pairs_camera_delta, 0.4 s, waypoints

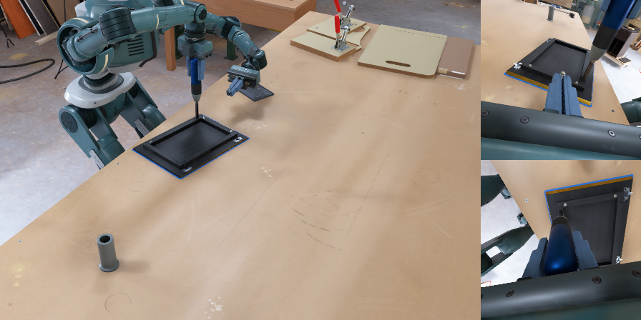R -146 -282 1786, -3 82 57, 78 37 -50, 35. L -33 -237 1893, -47 65 -60, -88 -29 38, 2. Base. Camera 991, 2 -82 -58

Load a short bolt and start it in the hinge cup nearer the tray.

R: position x=+1 y=-12 z=-8 rotation rx=+0.2 ry=+0.1 rz=-0.1 grip=-35 | L: position x=+0 y=+0 z=+0 grip=-2 | base forward=+0 left=+0 turn_left=+0.0
